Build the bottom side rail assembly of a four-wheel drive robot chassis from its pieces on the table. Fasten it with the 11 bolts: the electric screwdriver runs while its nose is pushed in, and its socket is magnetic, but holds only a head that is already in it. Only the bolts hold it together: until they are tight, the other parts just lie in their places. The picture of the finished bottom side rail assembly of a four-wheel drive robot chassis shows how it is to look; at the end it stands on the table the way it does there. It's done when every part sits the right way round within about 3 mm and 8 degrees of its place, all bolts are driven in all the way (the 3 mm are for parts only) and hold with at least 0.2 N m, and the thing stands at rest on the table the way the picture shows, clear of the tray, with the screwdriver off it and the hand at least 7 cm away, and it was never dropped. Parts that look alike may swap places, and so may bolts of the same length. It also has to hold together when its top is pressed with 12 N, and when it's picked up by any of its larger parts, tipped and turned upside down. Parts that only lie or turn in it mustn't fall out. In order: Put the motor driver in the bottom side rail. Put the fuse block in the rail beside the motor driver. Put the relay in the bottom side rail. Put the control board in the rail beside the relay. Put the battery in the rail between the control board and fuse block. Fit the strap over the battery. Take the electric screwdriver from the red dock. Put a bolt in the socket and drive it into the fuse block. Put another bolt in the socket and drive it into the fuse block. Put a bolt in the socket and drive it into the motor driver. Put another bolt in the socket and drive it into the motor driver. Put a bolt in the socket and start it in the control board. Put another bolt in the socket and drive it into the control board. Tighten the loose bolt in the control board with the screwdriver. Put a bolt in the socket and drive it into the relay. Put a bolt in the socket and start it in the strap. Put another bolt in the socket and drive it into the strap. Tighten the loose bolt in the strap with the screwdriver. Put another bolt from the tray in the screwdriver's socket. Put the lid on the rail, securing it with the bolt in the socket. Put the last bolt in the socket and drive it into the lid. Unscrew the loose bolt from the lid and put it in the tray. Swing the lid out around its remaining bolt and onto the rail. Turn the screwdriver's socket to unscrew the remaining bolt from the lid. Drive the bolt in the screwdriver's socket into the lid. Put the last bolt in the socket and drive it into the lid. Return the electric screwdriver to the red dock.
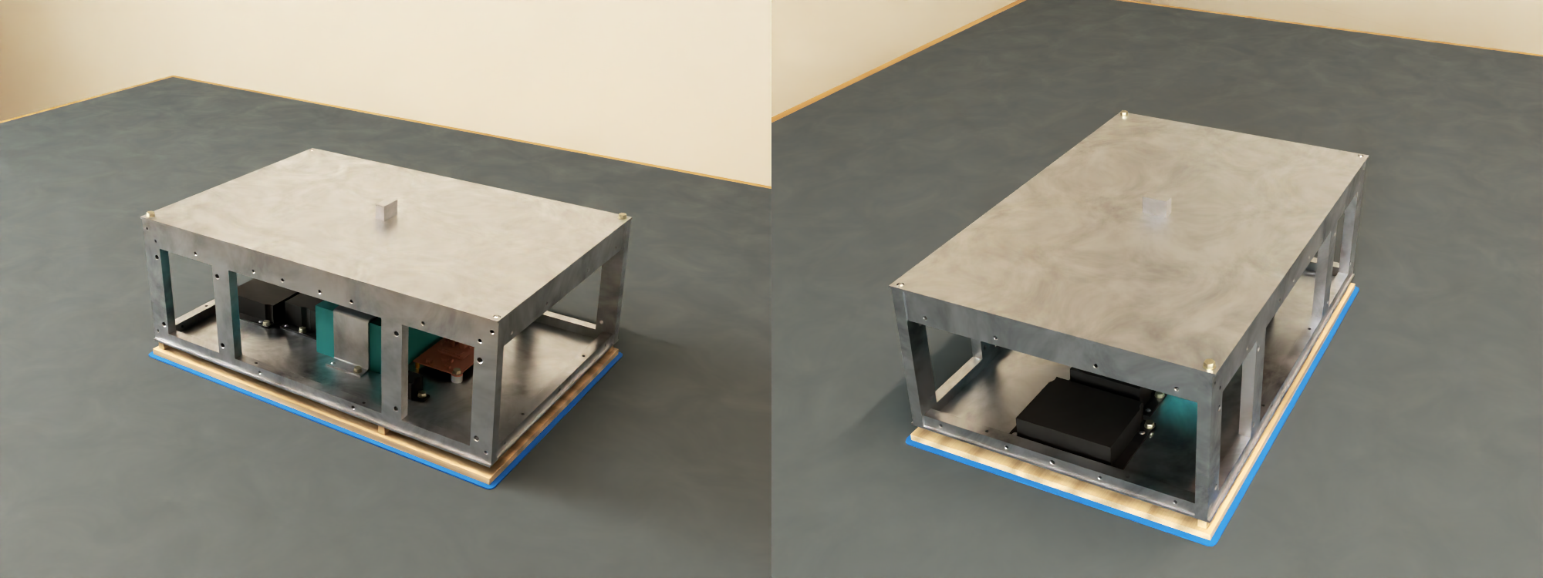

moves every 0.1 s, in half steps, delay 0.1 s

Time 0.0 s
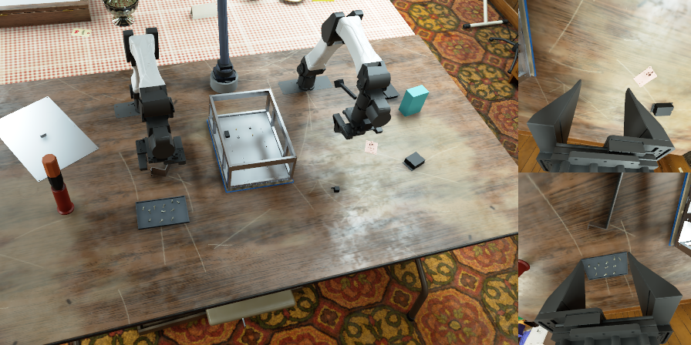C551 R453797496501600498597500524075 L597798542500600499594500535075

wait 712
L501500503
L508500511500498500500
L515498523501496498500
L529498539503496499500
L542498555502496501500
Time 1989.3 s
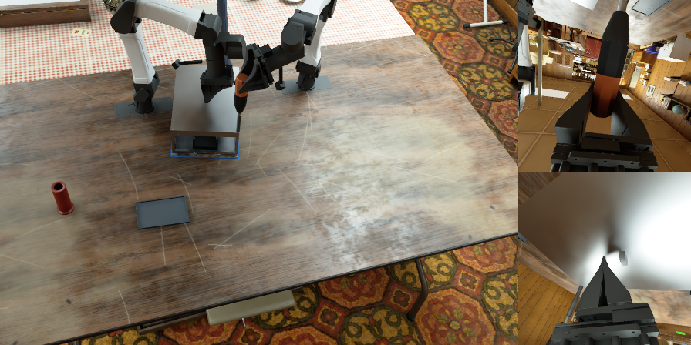C551 R484795556514594470516528595000 L509753526412530464538500408034

hold
hold
hold
hold
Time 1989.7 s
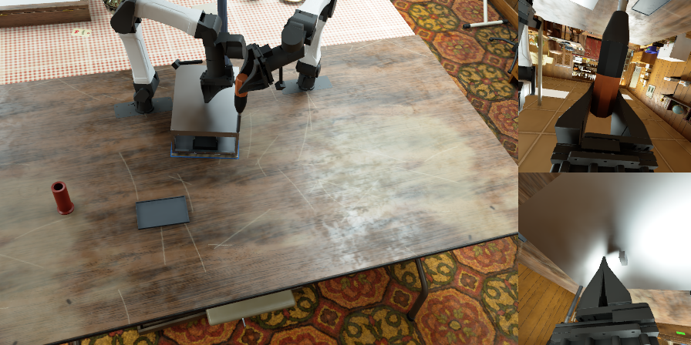C551 R484795556514594470516528595000 L509753526412530464538500408034

hold
hold
L492472494487502507500
R497504505 L494472490
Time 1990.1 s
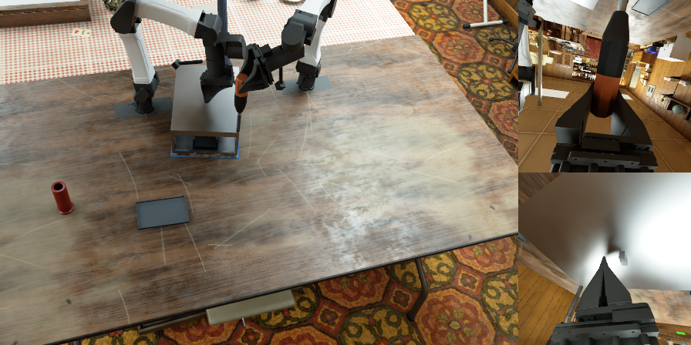C551 R484795556514594470516528595000 L509753526412530463538500408034

R497504505504500502500 L493472487486502506500
R496504503 L493470487486500506500
R496504503501500503500 L494470486
L495470484484498505500
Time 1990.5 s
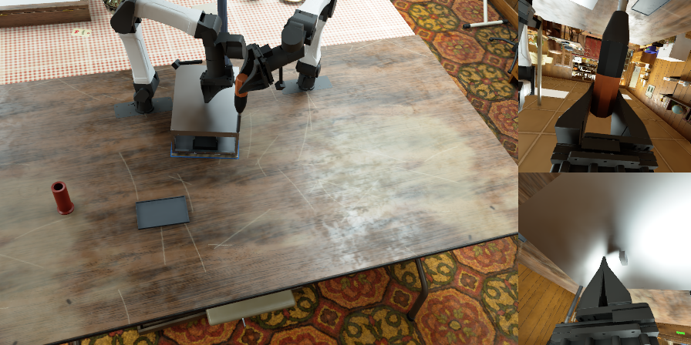C551 R484795556514594470516527595000 L510753526412530463539500408034

R495502502 L495468484
hold
hold
hold
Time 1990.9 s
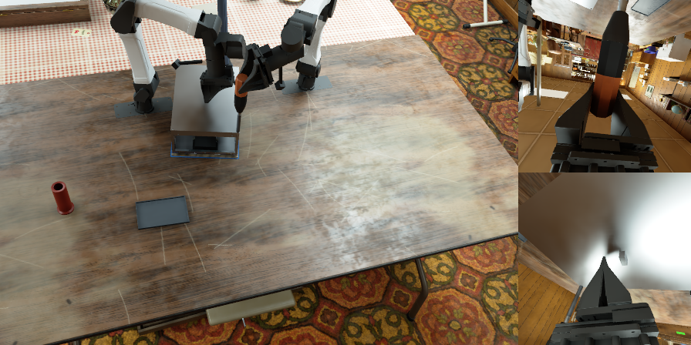C551 R484795556514594470516528595000 L509753526412530463539500408034

hold
hold
hold
hold
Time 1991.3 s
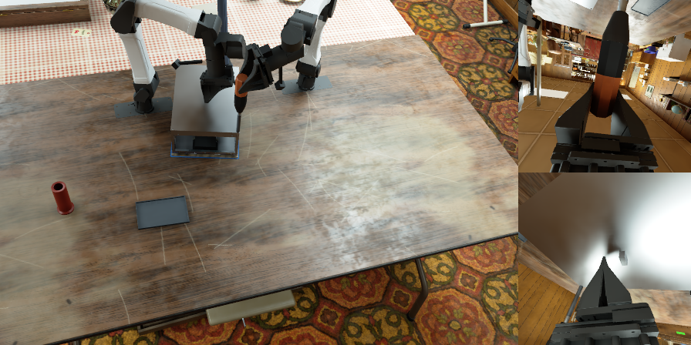C551 R484795556514594470516528595000 L509753526412530463539500408034

hold
hold
hold
hold
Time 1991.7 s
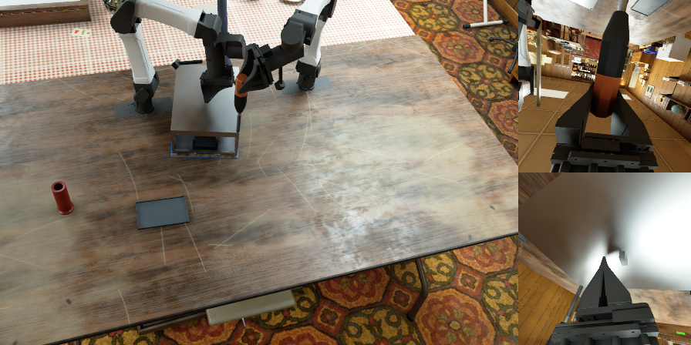C551 R484795556514594470516528595000 L509753526412530463539500408034

hold
hold
hold
hold
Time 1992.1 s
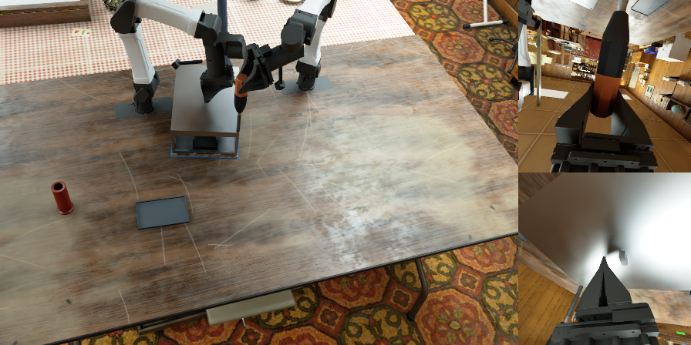C551 R484795556514594470516528595000 L509753526412530463539500408034

hold
hold
hold
hold
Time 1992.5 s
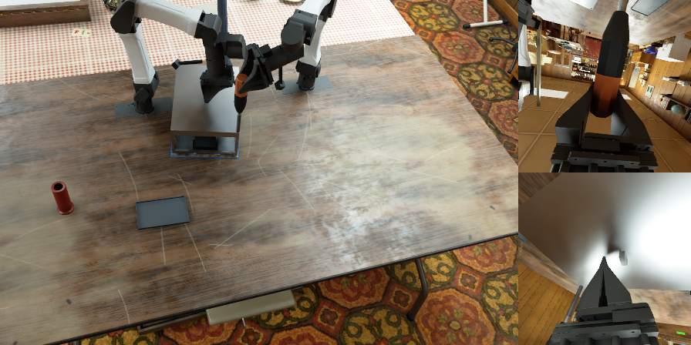C551 R484795556514594470516528595000 L509753526412530463539500408034

hold
hold
hold
hold
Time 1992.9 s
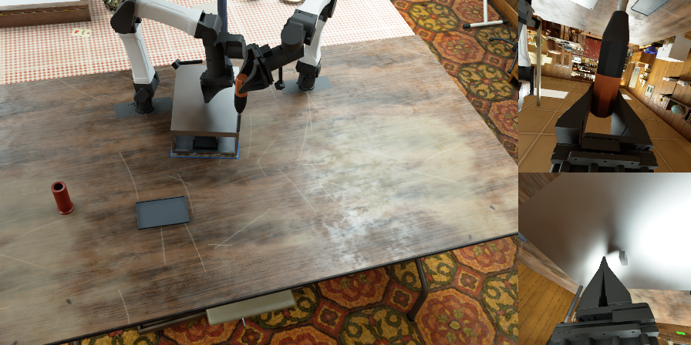C551 R484795556514594470516528595000 L509753526412530463539500408034

hold
hold
hold
hold
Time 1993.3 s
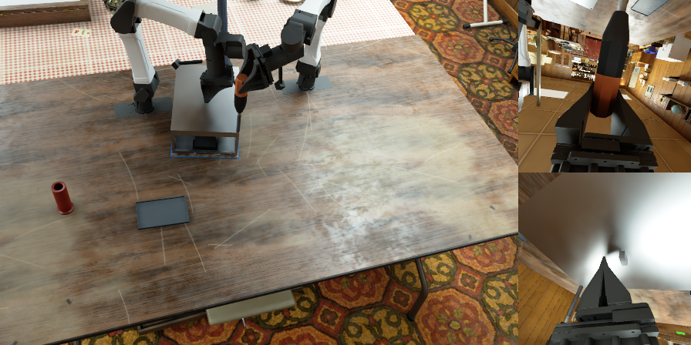C551 R484795556514594470516528595000 L509753526412530463539500408034

hold
hold
hold
hold
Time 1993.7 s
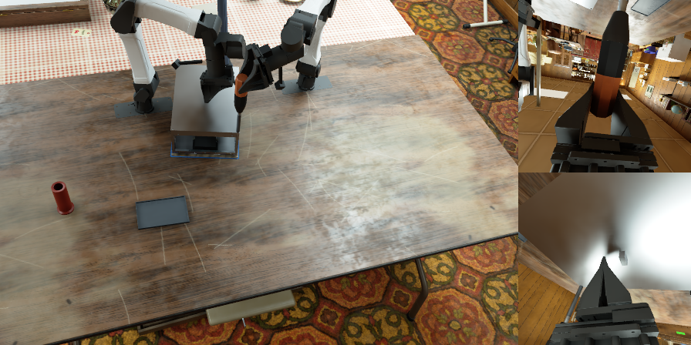C551 R484795556514594470516528595000 L509753526412530463539500408034

hold
hold
hold
hold
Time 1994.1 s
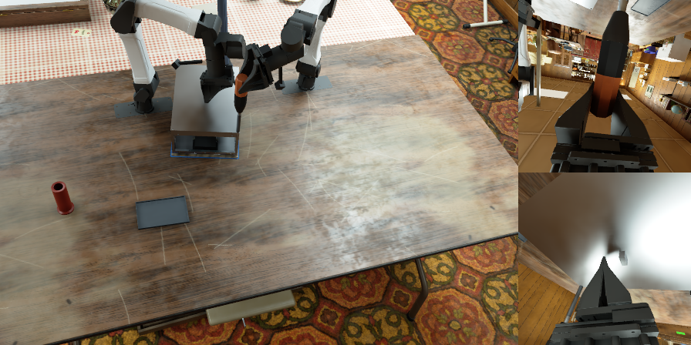C551 R484795556514594470516528595000 L509753526412530463539500408034

hold
hold
hold
hold
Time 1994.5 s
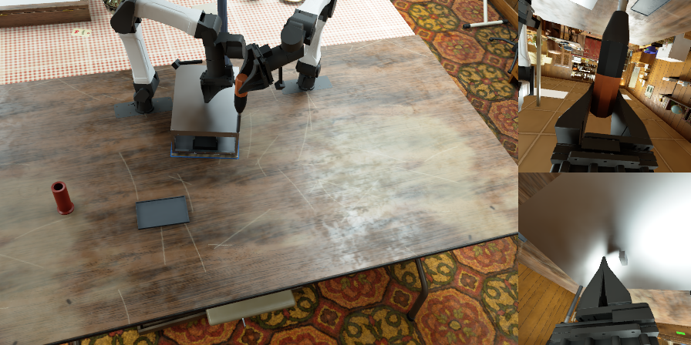C551 R484795556514594470516528595000 L509753526412530463539500408034

hold
hold
hold
hold
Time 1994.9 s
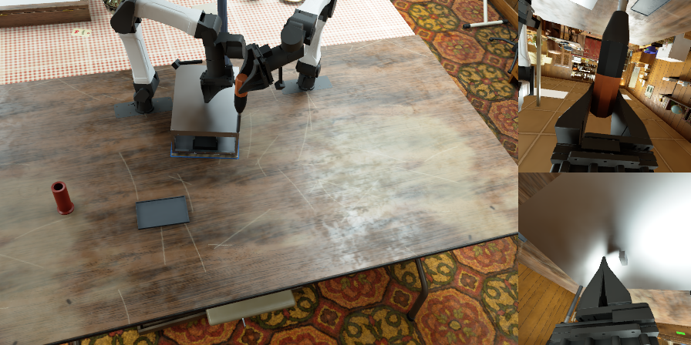C551 R484795556514594470516528595000 L509753526412530463539500408034

hold
hold
hold
hold
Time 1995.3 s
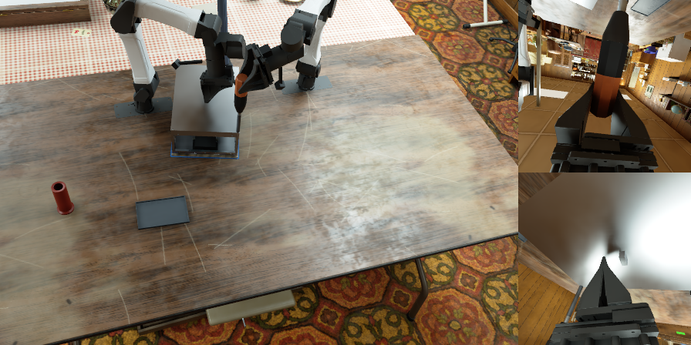C551 R484795556514594470516528595000 L509753526412530463539500408034

hold
hold
hold
L496468487484500505528
